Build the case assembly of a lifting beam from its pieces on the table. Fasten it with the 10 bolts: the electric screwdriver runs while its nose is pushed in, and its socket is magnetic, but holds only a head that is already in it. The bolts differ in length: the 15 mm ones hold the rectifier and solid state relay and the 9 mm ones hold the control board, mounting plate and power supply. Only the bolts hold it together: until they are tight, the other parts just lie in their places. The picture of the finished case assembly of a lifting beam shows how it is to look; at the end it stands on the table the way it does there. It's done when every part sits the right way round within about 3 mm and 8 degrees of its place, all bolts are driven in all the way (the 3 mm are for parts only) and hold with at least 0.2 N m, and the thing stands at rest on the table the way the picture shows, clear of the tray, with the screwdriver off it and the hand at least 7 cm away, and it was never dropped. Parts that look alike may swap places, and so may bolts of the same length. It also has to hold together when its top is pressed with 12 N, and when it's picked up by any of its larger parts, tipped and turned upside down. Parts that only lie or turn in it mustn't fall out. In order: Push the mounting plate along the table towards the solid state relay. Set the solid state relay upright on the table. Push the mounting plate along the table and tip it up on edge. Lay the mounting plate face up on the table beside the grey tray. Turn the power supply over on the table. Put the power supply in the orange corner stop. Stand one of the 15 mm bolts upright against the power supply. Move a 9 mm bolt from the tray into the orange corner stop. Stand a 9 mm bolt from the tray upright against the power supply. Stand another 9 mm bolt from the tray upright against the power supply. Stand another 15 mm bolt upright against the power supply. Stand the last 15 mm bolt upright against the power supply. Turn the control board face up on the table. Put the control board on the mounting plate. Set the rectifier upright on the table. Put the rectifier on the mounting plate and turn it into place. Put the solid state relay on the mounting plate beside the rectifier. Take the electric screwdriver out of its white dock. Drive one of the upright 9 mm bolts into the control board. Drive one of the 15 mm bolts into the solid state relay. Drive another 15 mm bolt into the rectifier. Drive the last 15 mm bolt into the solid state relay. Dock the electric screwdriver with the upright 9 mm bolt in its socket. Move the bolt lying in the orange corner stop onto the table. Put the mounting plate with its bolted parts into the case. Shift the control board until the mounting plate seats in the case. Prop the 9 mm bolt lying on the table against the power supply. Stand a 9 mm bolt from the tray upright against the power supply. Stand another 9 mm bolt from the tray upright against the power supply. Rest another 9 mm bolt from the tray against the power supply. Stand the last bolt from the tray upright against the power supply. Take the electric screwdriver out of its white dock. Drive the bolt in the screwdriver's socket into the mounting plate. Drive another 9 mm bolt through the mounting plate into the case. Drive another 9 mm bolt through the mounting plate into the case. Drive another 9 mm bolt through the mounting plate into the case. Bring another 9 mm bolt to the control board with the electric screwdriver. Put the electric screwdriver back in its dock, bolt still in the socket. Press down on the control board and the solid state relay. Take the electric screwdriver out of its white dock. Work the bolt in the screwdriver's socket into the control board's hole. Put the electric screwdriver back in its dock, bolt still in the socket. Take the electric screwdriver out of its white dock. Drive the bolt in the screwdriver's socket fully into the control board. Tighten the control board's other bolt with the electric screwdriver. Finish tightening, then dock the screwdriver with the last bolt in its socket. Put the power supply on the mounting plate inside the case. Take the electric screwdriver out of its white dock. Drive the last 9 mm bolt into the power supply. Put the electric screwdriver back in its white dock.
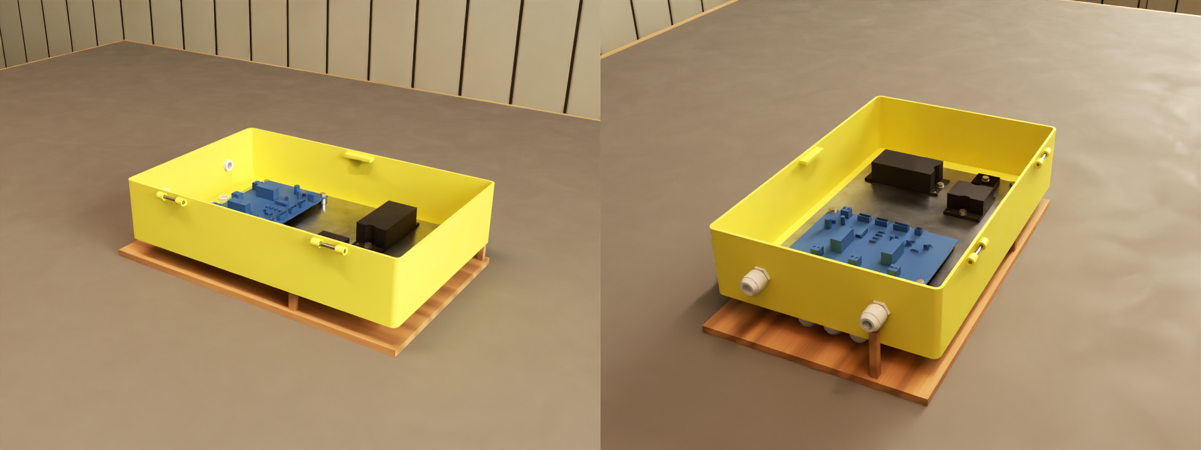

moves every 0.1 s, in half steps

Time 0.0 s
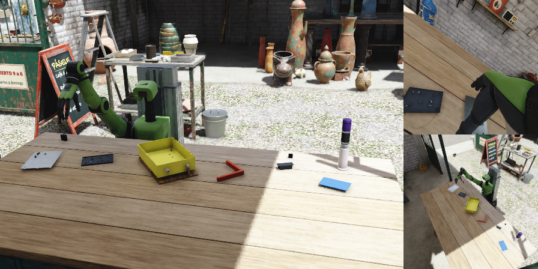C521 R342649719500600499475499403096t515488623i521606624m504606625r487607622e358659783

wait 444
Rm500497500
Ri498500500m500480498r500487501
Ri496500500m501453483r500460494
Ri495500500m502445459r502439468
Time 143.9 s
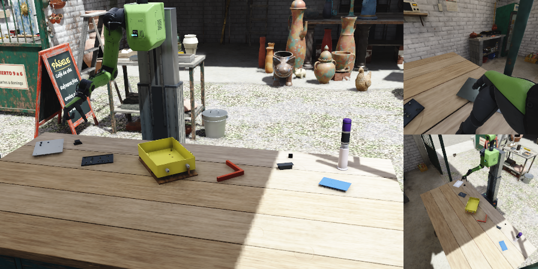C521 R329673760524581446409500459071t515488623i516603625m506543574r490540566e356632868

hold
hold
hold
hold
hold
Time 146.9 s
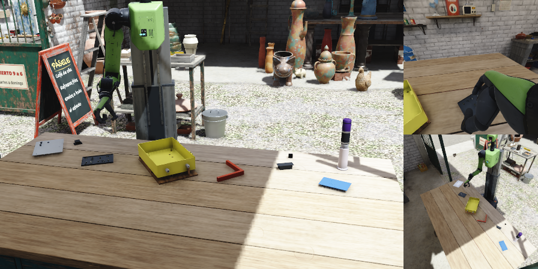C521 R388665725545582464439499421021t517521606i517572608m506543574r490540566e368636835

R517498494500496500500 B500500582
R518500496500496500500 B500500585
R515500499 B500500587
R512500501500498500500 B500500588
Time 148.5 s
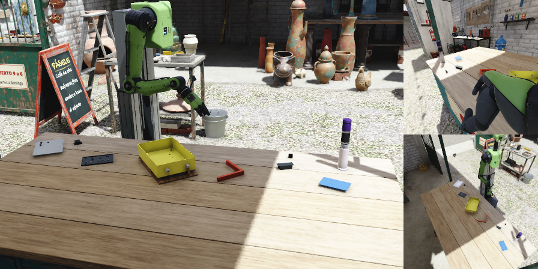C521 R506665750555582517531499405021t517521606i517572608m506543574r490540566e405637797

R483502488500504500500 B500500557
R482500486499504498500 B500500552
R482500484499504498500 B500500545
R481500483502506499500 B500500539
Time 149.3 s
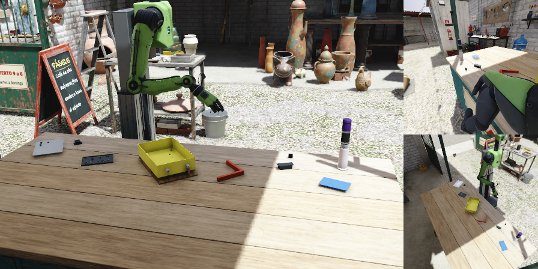C521 R520665763552581526546499411021t517521606i517572608m506543574r490540566e410634786

R480498476500506500500 B499500505
R481500478500506500500 B492500501
R483500482 B480500500
R484498490500504500500 B465500500
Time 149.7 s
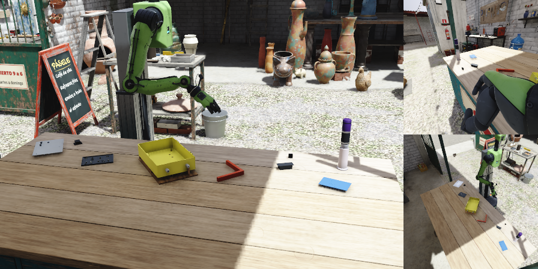C521 R515665761553581525544499410021t517521606i517572608m506543574r490540566e403632782

B452500499
B442500499
B438500500
B438500500
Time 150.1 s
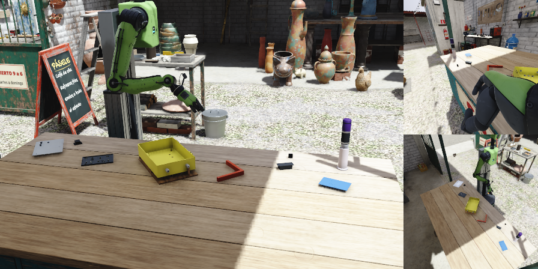C521 R491665766553581525543500410021t517521606i517572608m506543574r490540566e381631787

B442500500
B449500500
R502500499 B461500500
B475500500
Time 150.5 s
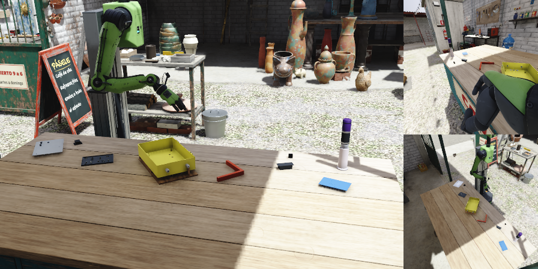C521 R470664772553581525543499410021t517521606i517572608m506543574r490540566e361631792

hold
R505504497 B498500495
R498504492501502502500 B501500487
R485502483500504500500 B501500477
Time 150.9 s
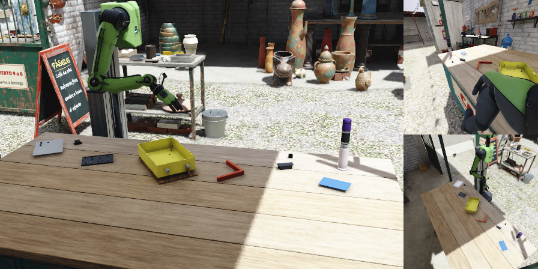C521 R467665770553581524541500409021t517521606i517572608m506543574r490540566e357631793

R472498478502506499500 B500500468
R468496475502508499500 B500500459
R470498474503508501500 B500500452
R474498477501506502500 B500500445
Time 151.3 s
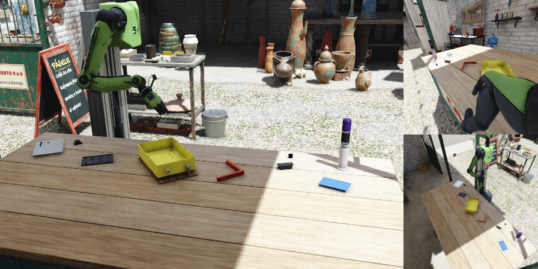C521 R450664756556581516526501403021t517521606i517572608m506543574r490540566e343627789

R475500479501506502500 B500500438
R474498482502506499500 B500500431
R473498486502506499500 B500500426
R477498489501506502500 B500500422
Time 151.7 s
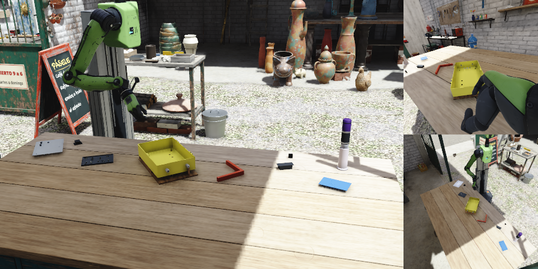C521 R422664741559581504503502400021t517521606i517572608m506543574r490540566e324622792

R480498490501504502500 B500500418
R483500492501504502500 B500500415
R487500495 B500500413
R490498498500502500500 B500500413
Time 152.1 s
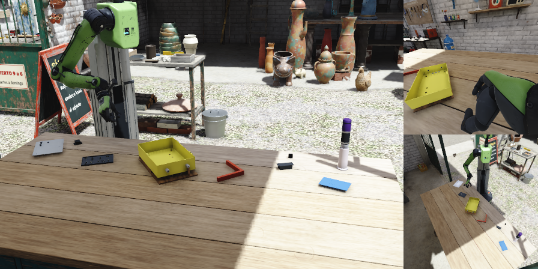C521 R388664733557582489477503403021t517521606i517572608m506543574r490540566e305619805

R495498498 B500500413
B500500415
R503500501 B500500417
R507500501 B500500421
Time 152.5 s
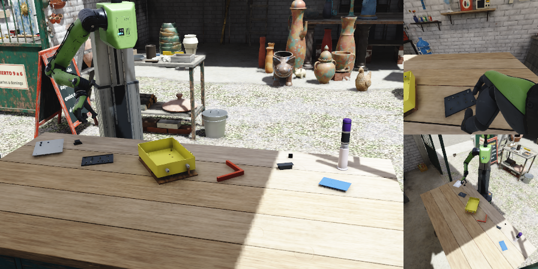C521 R355664733552582475453503412021t517521606i517572608m506543574r490540566e292618823

R513500498500498500500 B500500424
R516498497 B500500430
R518500496498496501500 B500500435
R522500494498496501500 B500500443
